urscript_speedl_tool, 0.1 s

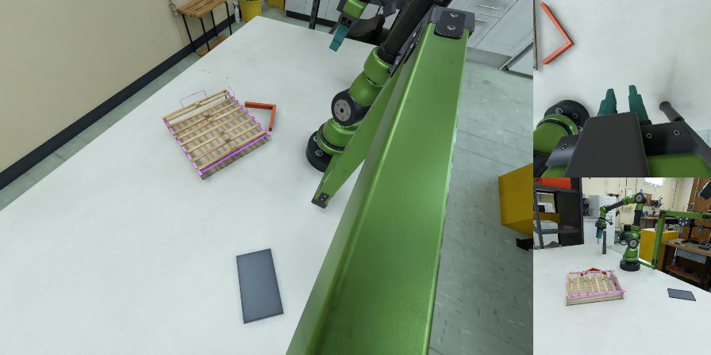R 234 311 680, -19 97 12, 49 -1 87, 24. Camera 528, 0 88 47, 100 0 0

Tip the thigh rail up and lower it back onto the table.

speedl(in_tool([0.187, -0.076, 0.111, 0.15, -0.17, -0.61]), a=5)
rq_move(190)
